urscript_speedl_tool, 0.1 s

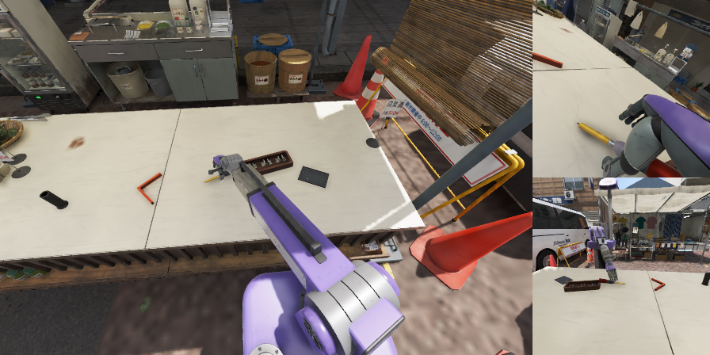R -240 823 633, -22 97 0, -43 -10 90, 67, tips 15 7 122, 21 88 123, 4 89 123, -12 89 120, -28 91 104. Base. Head -5 54. Camera 1653, 0 81 59, 100 0 0

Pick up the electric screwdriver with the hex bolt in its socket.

speedl(in_tool([-0.054, -0.001, -0.022, -0.22, 0.52, -0.16]), a=5)
rq_move(97)
set_thumb([0.000, 0.044, 0.000])
set_index([0.000, -0.034, 0.005])
set_middle([0.000, -0.035, 0.000])
set_ring([0.000, -0.024, 0.000])
set_little([-0.001, -0.022, 0.003])
set_base([0.000, 0.000, 0.00])
set_head([0.00, 0.00])
